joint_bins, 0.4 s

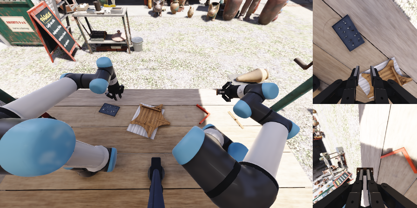R joints -51 -39 143 119 50 40, 447 -435 248, 63 25 -73, -76 1 -65, 7. L joints 3 -7 121 113 90 -137, 460 270 190, 0 1 -100, 65 -76 -1, 26. Camera -87 0 855, 59 0 -81, -1 -100 0

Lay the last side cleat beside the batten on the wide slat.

221 145 136 210 182 194 1 128 128 128 128 128 128 77
